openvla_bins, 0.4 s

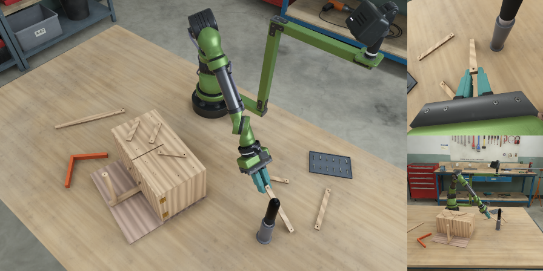R 193 164 1053, 37 89 26, -81 45 -38, 15. Camera 1745, 0 -65 -76

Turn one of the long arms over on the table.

118 139 162 196 91 159 36
